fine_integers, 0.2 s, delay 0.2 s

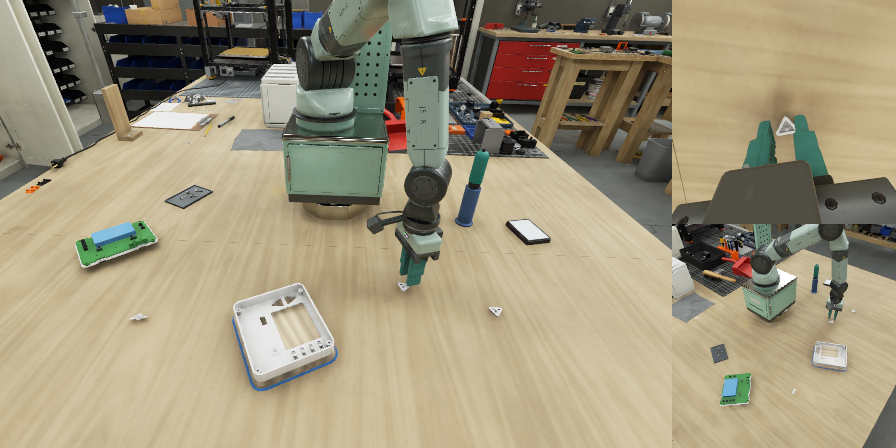R 341 171 37, 0 0 -100, 95 31 0, 22. Camera 887 24 534, -82 -2 -57, -4 100 2
34079,17109,3657,18415,25431,11,2216

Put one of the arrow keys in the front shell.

34160,16999,2760,18557,25326,0,1616
